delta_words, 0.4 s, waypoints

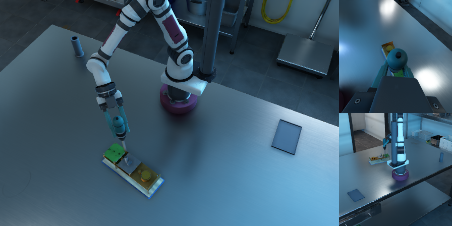R -171 922 572, 26 77 -59, -91 0 -40, 36. Camera 1128, 0 82 58, 100 0 0

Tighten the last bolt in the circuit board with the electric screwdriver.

R up 10 near 1 tipaway 0 close 36
